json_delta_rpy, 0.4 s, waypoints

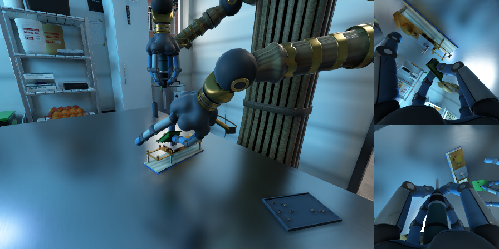R 579 -136 287, -1 -2 -100, 86 51 -2, 26, tips 0 -22 176, 23 1 175, 1 24 176, -23 0 176. L 672 87 145, 5 -72 -69, 1 69 -72, 7, tips 0 13 178, 116 0 177, 0 -14 178, -115 0 177. Base. Camera 945 519 345, -57 -76 -32, -80 60 1

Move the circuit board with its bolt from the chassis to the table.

{"right": {"position": {"x": 0.0, "y": -0.1, "z": 1.3}, "rotation": {"roll": 0.0, "pitch": 0.3, "yaw": 0.0}, "grip": 0.06, "thumb": {"thumb_x": -1.0, "thumb_y": 19.8, "thumb_z": -12.9}, "index": {"index_x": -32.0, "index_y": 2.0, "index_z": -22.0}, "middle": {"middle_x": -0.7, "middle_y": -36.9, "middle_z": -26.9}, "ring": {"ring_x": 33.9, "ring_y": 2.9, "ring_z": -24.0}}, "left": {"position": {"x": -13.9, "y": 51.8, "z": -3.0}, "rotation": {"roll": -2.0, "pitch": 7.3, "yaw": -2.3}, "grip": 0.00, "thumb": {"thumb_x": 0.0, "thumb_y": -5.9, "thumb_z": -3.3}, "index": {"index_x": 0.4, "index_y": 0.0, "index_z": -0.5}, "middle": {"middle_x": -1.0, "middle_y": 10.2, "middle_z": -5.7}, "ring": {"ring_x": -0.1, "ring_y": 0.0, "ring_z": -0.1}}}
